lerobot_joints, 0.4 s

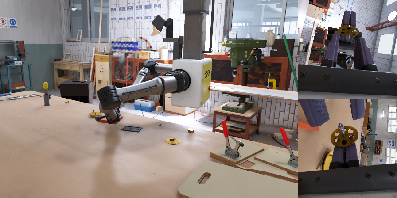R joints 96 14 -126 103 -21 -40 33, 559 94 121, 63 73 -27, 14 24 96, 2. L joints 81 52 -120 112 -93 -40 88, 511 133 118, 56 -82 12, 14 23 96, 30. Torso joints 236. Base. Camera -385 1582 557, 39 -90 -22, -92 -40 1
{"right_j1.pos": 95.9, "right_j2.pos": 13.6, "right_j3.pos": -125.7, "right_j4.pos": 102.9, "right_j5.pos": -20.7, "right_j6.pos": -39.7, "right_j7.pos": 33.1, "right_grip.pos": 2, "left_j1.pos": 80.8, "left_j2.pos": 52.4, "left_j3.pos": -120.3, "left_j4.pos": 112.2, "left_j5.pos": -92.6, "left_j6.pos": -40.2, "left_j7.pos": 87.9, "left_grip.pos": 32, "t1.pos": 236.2, "forward.pos": 0.0, "left.pos": 0.0, "turn_left.pos": 0.0}

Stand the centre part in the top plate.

{"right_j1.pos": 95.5, "right_j2.pos": 13.6, "right_j3.pos": -125.7, "right_j4.pos": 102.7, "right_j5.pos": -21.1, "right_j6.pos": -39.7, "right_j7.pos": 33.2, "right_grip.pos": 4, "left_j1.pos": 80.3, "left_j2.pos": 50.7, "left_j3.pos": -119.6, "left_j4.pos": 112.8, "left_j5.pos": -89.5, "left_j6.pos": -40.1, "left_j7.pos": 84.6, "left_grip.pos": 19, "t1.pos": 239.3, "forward.pos": 0.0, "left.pos": 0.1, "turn_left.pos": 0.0}
